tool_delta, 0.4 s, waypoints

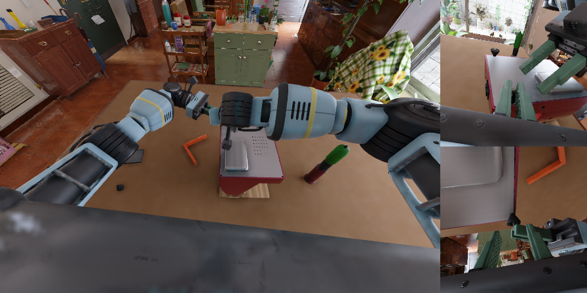R 14 363 406, -11 72 69, -99 0 -15, 42. L 1 380 445, 91 21 -35, -36 0 -93, 8. Base. Camera 604, 0 79 61, 100 0 0

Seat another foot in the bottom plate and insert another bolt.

L495500501500500500498 B500500500
